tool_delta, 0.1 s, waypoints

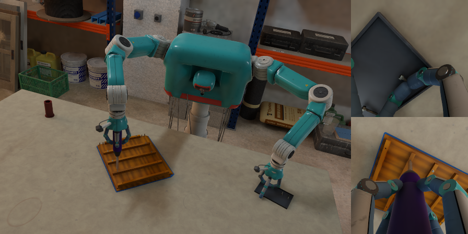R -149 730 934, 2 100 0, -14 0 99, 29, tips 0 -21 122, 21 0 122, 0 22 122, -21 0 122. L 523 913 948, -4 100 2, -83 -4 55, 0, tips 0 5 111, 90 0 113, 0 -6 110, -90 0 114. Base. Camera 915, 6 53 85, 99 -12 0

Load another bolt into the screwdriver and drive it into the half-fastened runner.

R500500502500500500485t501523486i465500476m506468478r529501482 L500494500504500500500t500497497i496500503m500506496r505500503 B500500500
